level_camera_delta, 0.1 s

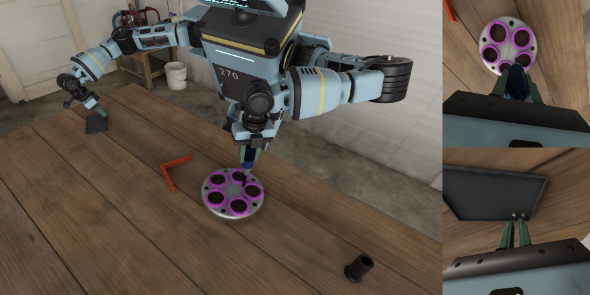R -548 684 992, 33 90 28, -64 0 77, 10. L 104 512 533, 0 100 1, 98 0 19, 33. Base. Camera 713, 3 67 75, 100 -4 0

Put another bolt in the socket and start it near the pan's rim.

R500502500 L500500500500500500467 B500500500
